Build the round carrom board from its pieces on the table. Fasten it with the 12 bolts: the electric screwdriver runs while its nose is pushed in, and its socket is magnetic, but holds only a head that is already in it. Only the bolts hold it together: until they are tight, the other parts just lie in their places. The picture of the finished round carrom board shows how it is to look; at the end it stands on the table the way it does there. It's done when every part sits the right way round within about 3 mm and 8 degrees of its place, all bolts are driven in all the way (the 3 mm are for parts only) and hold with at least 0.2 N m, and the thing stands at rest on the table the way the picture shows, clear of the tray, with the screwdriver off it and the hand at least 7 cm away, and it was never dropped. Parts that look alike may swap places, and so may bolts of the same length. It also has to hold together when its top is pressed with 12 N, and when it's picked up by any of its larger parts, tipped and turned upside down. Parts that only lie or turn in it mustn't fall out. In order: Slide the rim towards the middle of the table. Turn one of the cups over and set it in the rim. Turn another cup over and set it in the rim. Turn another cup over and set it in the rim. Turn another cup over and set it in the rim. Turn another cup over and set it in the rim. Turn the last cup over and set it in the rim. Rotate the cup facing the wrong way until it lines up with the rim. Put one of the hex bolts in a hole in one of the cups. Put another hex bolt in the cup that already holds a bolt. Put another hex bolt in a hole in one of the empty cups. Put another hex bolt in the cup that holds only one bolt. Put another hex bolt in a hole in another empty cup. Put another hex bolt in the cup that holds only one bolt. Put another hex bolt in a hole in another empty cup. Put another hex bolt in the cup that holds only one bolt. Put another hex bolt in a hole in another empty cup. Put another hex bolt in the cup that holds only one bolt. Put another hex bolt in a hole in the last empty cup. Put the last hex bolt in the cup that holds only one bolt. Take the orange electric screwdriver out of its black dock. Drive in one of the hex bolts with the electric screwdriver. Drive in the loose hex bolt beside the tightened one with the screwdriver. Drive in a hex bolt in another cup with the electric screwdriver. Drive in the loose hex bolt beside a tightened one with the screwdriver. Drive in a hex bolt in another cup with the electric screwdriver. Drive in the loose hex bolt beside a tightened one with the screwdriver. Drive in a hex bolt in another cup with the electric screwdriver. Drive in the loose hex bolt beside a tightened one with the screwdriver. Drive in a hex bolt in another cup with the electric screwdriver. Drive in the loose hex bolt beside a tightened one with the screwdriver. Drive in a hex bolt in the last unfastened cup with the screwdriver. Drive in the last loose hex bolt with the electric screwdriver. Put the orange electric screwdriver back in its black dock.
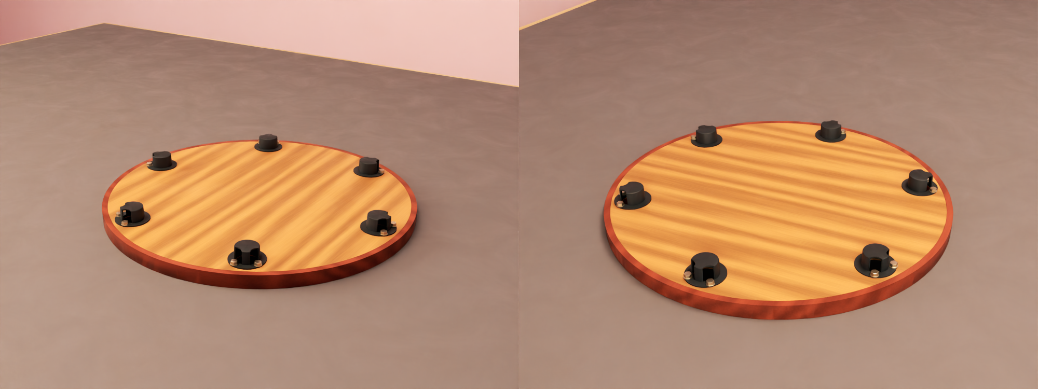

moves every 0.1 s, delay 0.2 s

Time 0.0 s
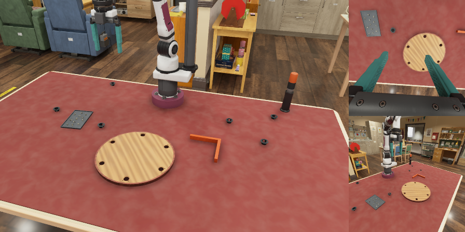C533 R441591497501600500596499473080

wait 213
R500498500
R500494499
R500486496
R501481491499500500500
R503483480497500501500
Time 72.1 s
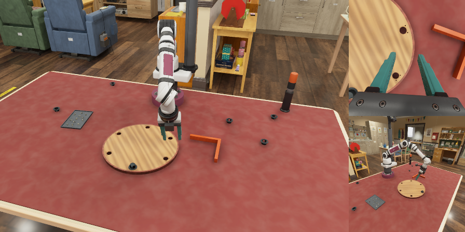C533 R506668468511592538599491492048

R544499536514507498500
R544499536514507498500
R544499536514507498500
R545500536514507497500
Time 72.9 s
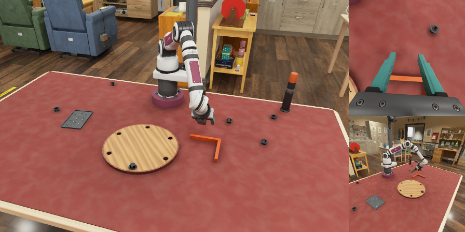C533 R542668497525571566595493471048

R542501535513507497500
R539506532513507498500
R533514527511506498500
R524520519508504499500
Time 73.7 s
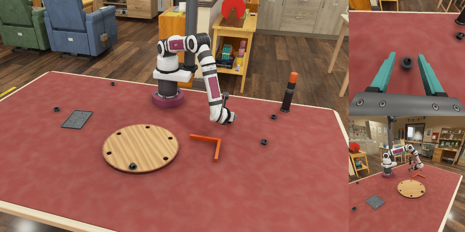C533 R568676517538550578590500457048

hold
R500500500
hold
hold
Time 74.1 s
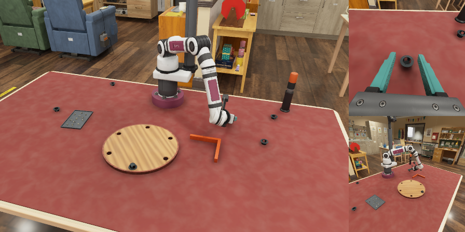C533 R568677517539550577590500456048

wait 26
R500501500
R500504500
R500507499
R500508499
R500508499
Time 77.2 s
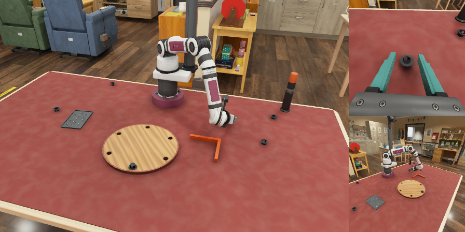C533 R568678517539550578590500456048

R501507500
R501505501
R501503501
R500502500
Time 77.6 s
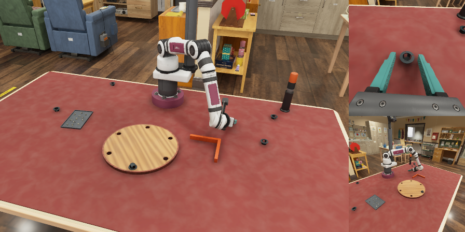C533 R569681517539550578590500456048

hold
hold
R500500500500500500497
R500500500500500500496
R500500500500500500508
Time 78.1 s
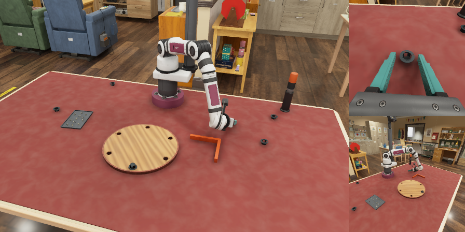C533 R569682517539550578590500456048

R500500500500500500497
hold
hold
hold
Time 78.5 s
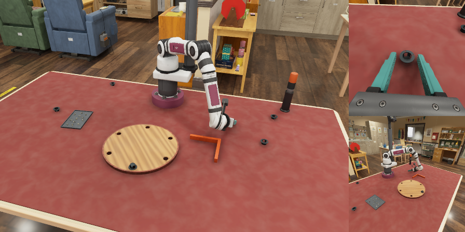C533 R569682517539550578590500456045

R500500500500500500497
hold
R500500500500500500497
hold
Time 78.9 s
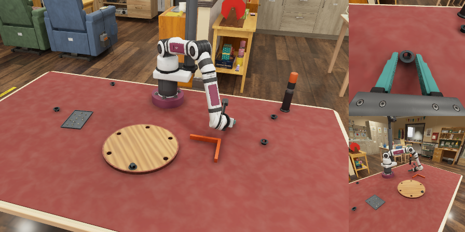C533 R569682517539550578590500456038

R500500500500500500497
hold
R500500500500500500497
hold
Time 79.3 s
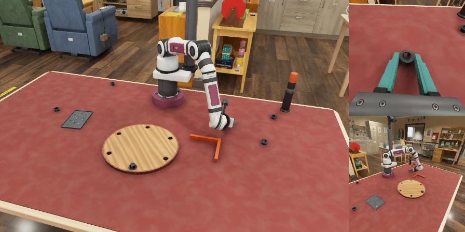C533 R569682517539550578590500456032

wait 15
R500497500
R500494500
R500487499
R500478498499501502500
R499477498497503506500
R498482498496504509500
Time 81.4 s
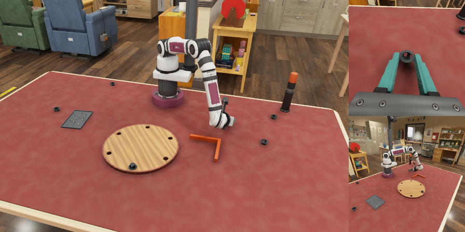C533 R569679517539550577590499456032

R496489497495505512500
R495495496494507515500
R494499496493507516500
R495500497492507516500
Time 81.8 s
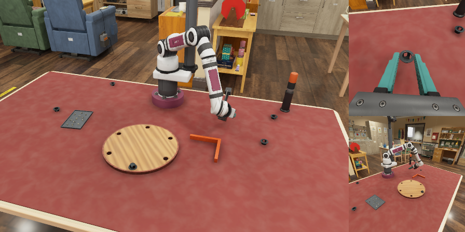C533 R567671516536561571586509449032

R495500497492507516500
R494500496493508517500
R494500496493508517500
R494500496492507516500
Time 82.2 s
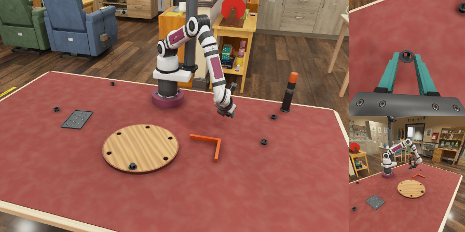C533 R565671514527575560576522438032

R495500496492507516500
R495500496492508516500
R495500496493508516500
R495500496493507516500
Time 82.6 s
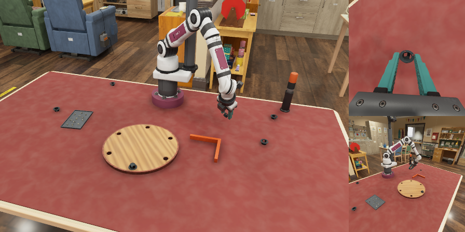C533 R562671513514586550561532428032

R495501496492507517500
R494501496492508517500
R494500496492508516500
R494500496492507516500
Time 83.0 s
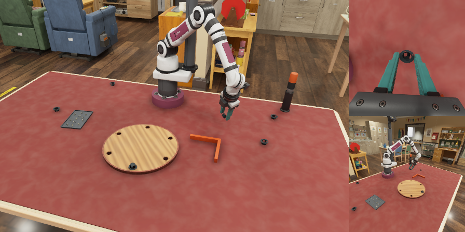C533 R560671511497592540545537418032

R495500496492507516500
R496500496492508516500
R496500496493508516500
R495500496493508516500
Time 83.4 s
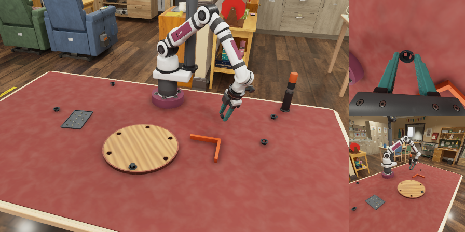C533 R557671509479593531527536411032

R495500497492507516500
R495500497492507516500
R495500496492507516500
R494500497492508516500
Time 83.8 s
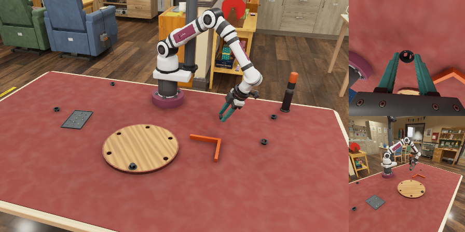C533 R555671508461589525509530405032

R494500497492508517500
R495500496493507517500
R495501496493507516500
R494501497492507516500
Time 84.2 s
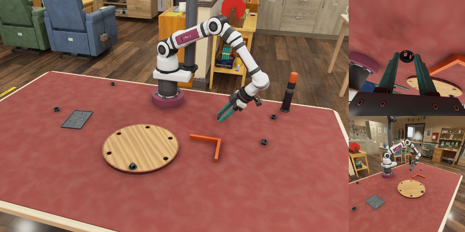C533 R553670506443580521492520402032

R495503497492507515500
R496505497493507514500
R496511497495505512500
R496517497497503508500
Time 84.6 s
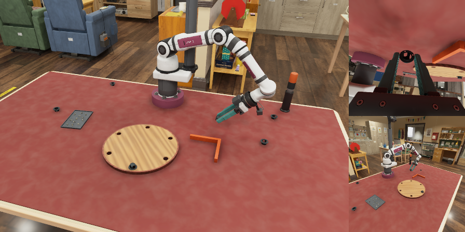C533 R551671505429567520478506403032

R498518498498502504500
R499514499
R501510500
R502506499
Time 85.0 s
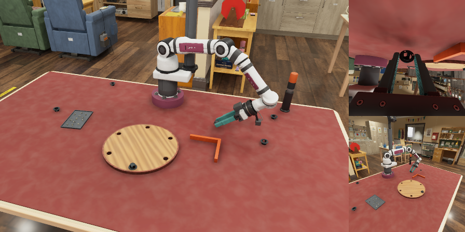C533 R550677504423560521473500404032

R503504499
R503503499
R503503500
R503503500500500500496
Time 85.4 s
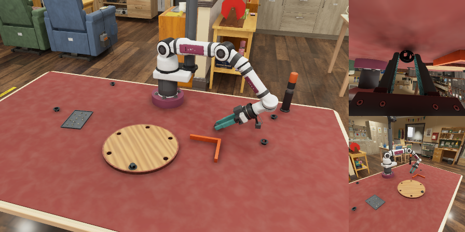C533 R550679504423560521473500404032

R503503500500500500508
R503504499
hold
R500501499500500500514
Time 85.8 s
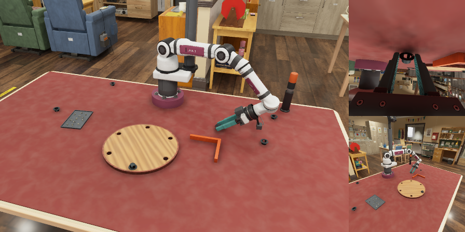C533 R552680504423560521473499404032

R500500500
hold
hold
hold
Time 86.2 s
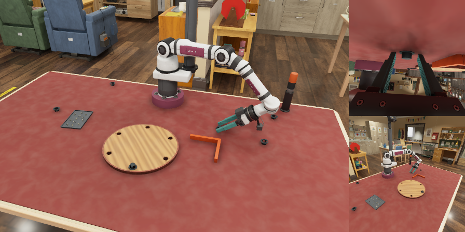C533 R552681503423560521473499404046

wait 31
R500500500500500499500
R500499499499499496500
R500497499498499492500
R501497500498498487500
R501498500497498484500
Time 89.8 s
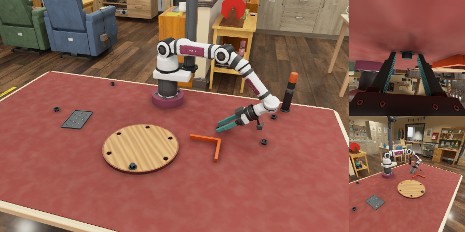C533 R552681503425563520474500403046

R502499499497498482500
R502499499497498482500
R502499500496498482500
R502500500496498482500
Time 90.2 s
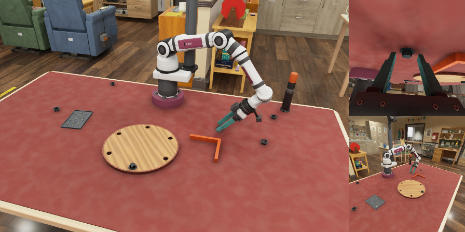C533 R552680503438577515477501403046

R501500499497497481500
R501500499497497482500
R501500499496498482500
R501501499497498482500
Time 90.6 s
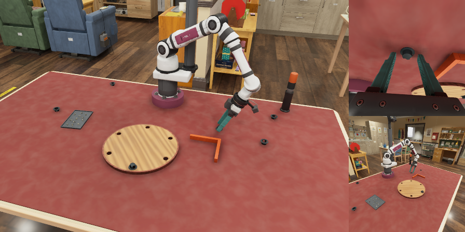C533 R553681503460591509480501402046

R501502499497497482500
R502502499497497483500
R501503500497498486500
R500503500498499490500
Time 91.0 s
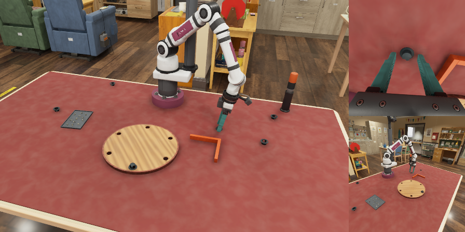C533 R553681503488599502484500401046

R500502500499499495500
hold
hold
R500500500500500500494
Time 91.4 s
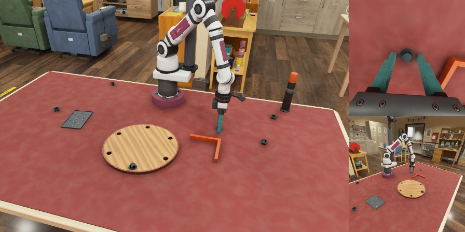C533 R553682503500600499486499401046

hold
hold
R500500500500500500494
hold
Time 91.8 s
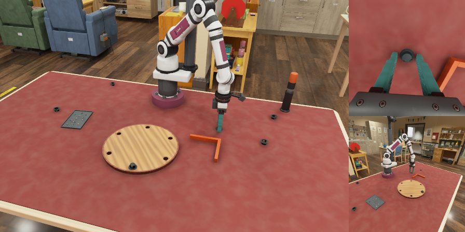C533 R553682503500600499486499401040

R500500500500500500494
hold
R500500500500500500494
hold
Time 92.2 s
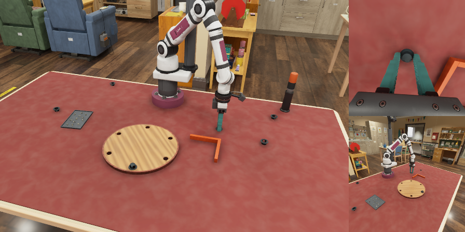C533 R553682503500600499486499401028

R500500500500500500494
hold
hold
hold
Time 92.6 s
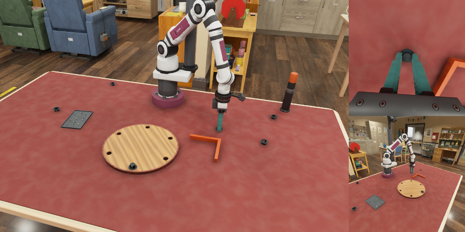C533 R553682503500600499486499401021

R500500500500500500494
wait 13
R500498500
R500495500
R498488499
R495479497
R486472493
R475471488500498501500
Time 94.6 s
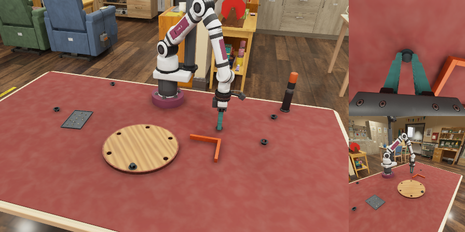C533 R553679503500600499486499401021

R463477483
R454487480499497502500
R450495479499497502500
R449498479499497502500
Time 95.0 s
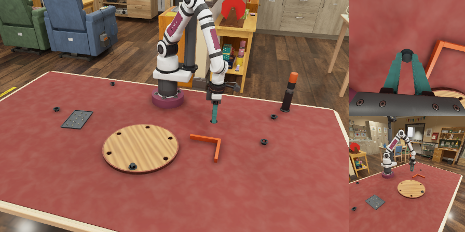C533 R541668497501600499488499401021

R449499479499497502500
R448501479498496502500
R447502478498496503500
R447501478499497503500
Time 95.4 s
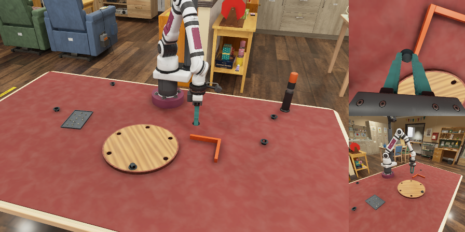C533 R520667489501600498493498400021

R447500478499497502500
R448500477499497502500
R448501477499497502500
R447501477498497502500
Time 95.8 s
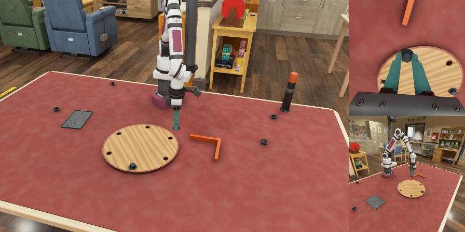C533 R501668482500600497497497400021

R447500478498497502500
R447500480499497503500
R446500479499497503500
R445500477499497502500
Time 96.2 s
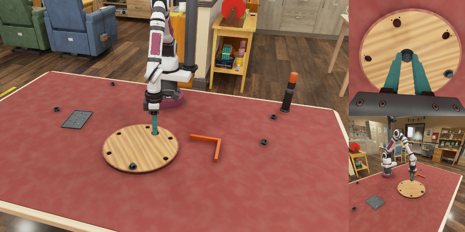C533 R480668473500600496501496400021

R446500476498497502500
R447500476498496502500
R451504478
R456511481499497502500
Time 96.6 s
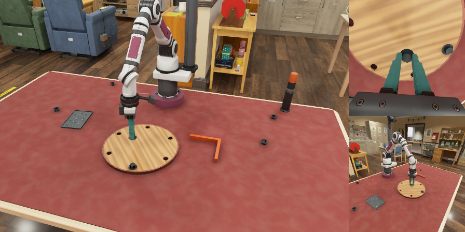C533 R455668464498600494506494400021

R467518485
R479521490
R489520495
R495515498
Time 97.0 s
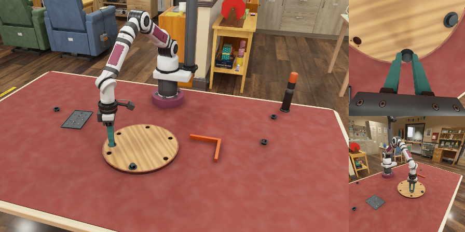C533 R439673457498600494510494401021

R499509499499499500500
R500504500
hold
hold
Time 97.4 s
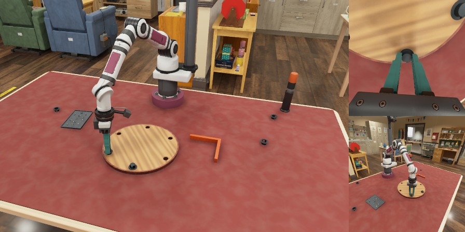C533 R438678456497600493511493401021

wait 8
R500501500
R500503499500501500500
R500504499
R501503500
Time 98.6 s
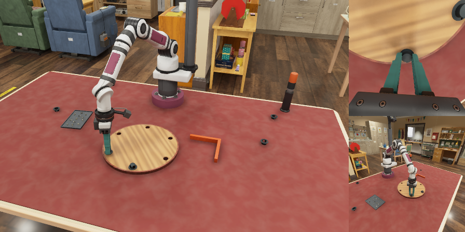C533 R438679456497600493510493401021

R501501501
hold
R501501502
R501501502501500499500
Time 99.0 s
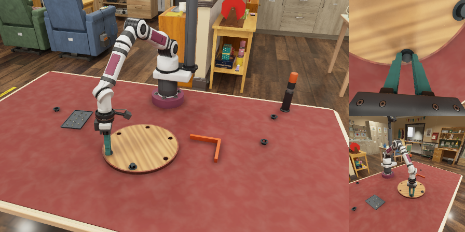C533 R438679456497600493510493401021

R501501501502500499500
R500502500503500498500
R500502500504500498500
R500501500504500498500
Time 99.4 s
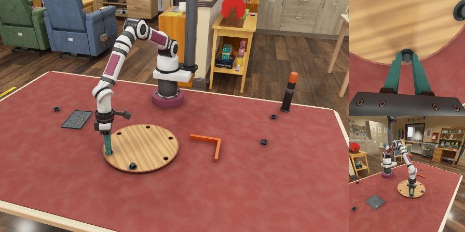C533 R438679457499600495510495401021

hold
hold
hold
hold
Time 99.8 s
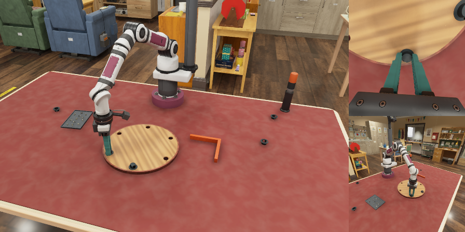C533 R438680457501600499510499400021

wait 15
R500501500500500500515
R500501500500500500512
hold
hold
hold
hold
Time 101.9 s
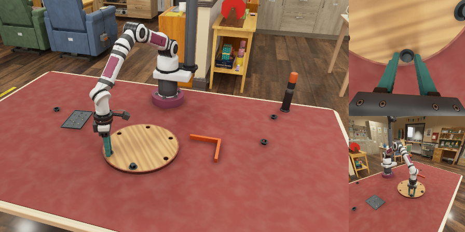C533 R438680457501600499510499400033

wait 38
R500498500
R500495500
R499489501
R496480504501501501500
R488475512502504504500
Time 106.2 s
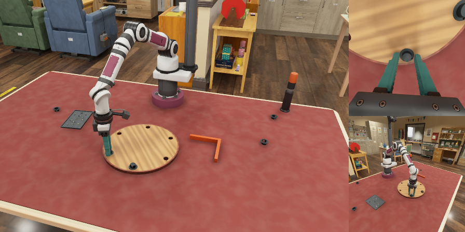C533 R438678457501600499510499400033

R477478523503508507500
R468486532504511509506
R461493537506513511500
R458498540507514513500
